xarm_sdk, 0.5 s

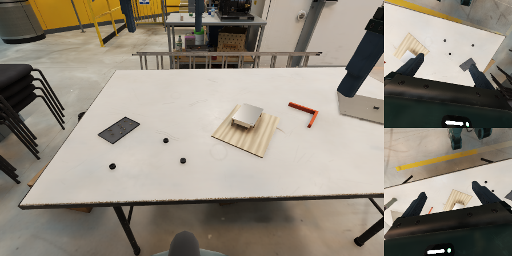R 316 -273 397, 0 0 -100, 0 100 0, 110. L 483 34 439, 0 0 -100, 0 100 0, 110. Base. Camera 114 -3 505, 76 -3 -65, -3 -100 0
right.set_servo_cartesian([315.5, -272.5, 397.4, 179.8, 0.0, 179.9])
right.set_gripper_position(850)
left.set_servo_cartesian([483.3, 34.0, 438.7, -180.0, 0.2, 180.0])
left.set_gripper_position(850)
base.move(0.0, 0.0, 0.0)

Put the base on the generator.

right.set_servo_cartesian([315.5, -272.5, 397.5, 179.8, 0.0, 179.9])
left.set_servo_cartesian([483.3, 33.7, 438.6, -180.0, 0.2, 180.0])
base.move(13.0, -19.0, 0.0)
